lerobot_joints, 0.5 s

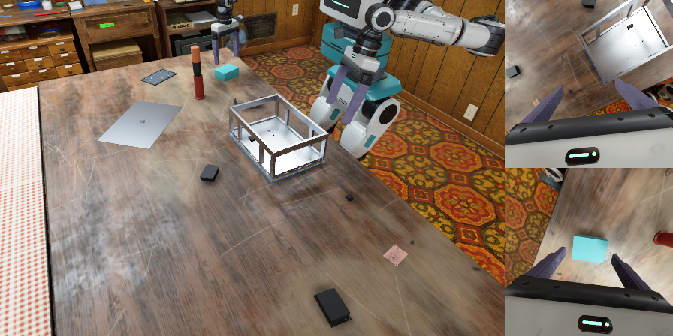R joints 89 66 -98 96 -91 81 -80, 461 -383 852, 0 0 -100, 94 35 0, 114. L joints 126 83 -113 113 -90 84 9, 446 419 998, 31 0 -95, -32 -94 -10, 128. Torso joints 340. Base. Camera 1065 1095 1522, -34 -68 -65, -89 45 0
{"right_j1.pos": 88.8, "right_j2.pos": 65.8, "right_j3.pos": -98.0, "right_j4.pos": 96.0, "right_j5.pos": -91.4, "right_j6.pos": 80.8, "right_j7.pos": -80.2, "right_grip.pos": 89, "left_j1.pos": 125.8, "left_j2.pos": 83.1, "left_j3.pos": -113.3, "left_j4.pos": 112.5, "left_j5.pos": -90.3, "left_j6.pos": 83.9, "left_j7.pos": 9.1, "left_grip.pos": 100, "t1.pos": 340.2, "forward.pos": 0.0, "left.pos": 0.0, "turn_left.pos": 0.0}

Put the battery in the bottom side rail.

{"right_j1.pos": 83.8, "right_j2.pos": 64.3, "right_j3.pos": -99.3, "right_j4.pos": 93.9, "right_j5.pos": -93.8, "right_j6.pos": 75.2, "right_j7.pos": -79.9, "right_grip.pos": 89, "left_j1.pos": 125.8, "left_j2.pos": 83.1, "left_j3.pos": -113.3, "left_j4.pos": 112.5, "left_j5.pos": -90.3, "left_j6.pos": 83.9, "left_j7.pos": 9.1, "left_grip.pos": 100, "t1.pos": 340.2, "forward.pos": 0.0, "left.pos": 0.0, "turn_left.pos": 0.0}
